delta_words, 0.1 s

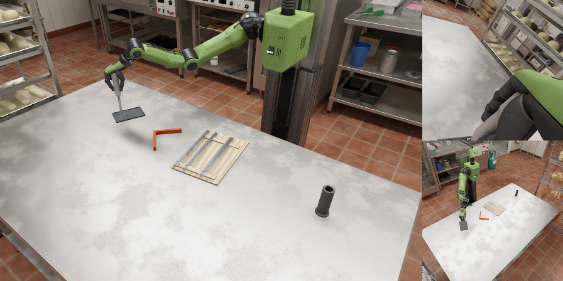R -454 676 1340, -9 100 -1, -99 -9 7, 21, tips 16 16 124, 24 50 125, 7 54 126, -11 43 57. Base. Camera 845, 0 59 81, 100 0 0

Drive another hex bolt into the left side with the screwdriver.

R right 4 down 2 near 1 close 15t500522496i498495498m499490495r501500498 B500500500
